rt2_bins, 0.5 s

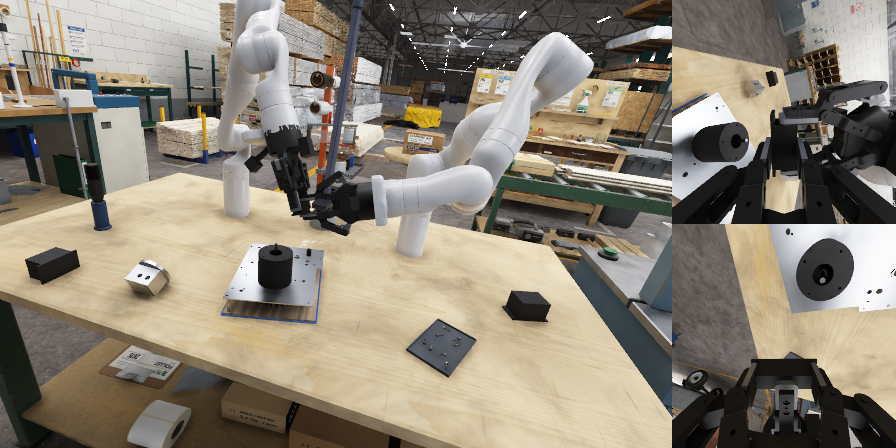R 496 91 268, 23 41 -88, -97 0 -26, 54. L 496 118 259, 8 -96 -27, -24 -29 93, 25. Camera 1110 328 501, -89 -22 -39, -28 95 10

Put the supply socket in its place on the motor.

0 128 128 128 128 128 128 123 128 133 130 128 128 128 149
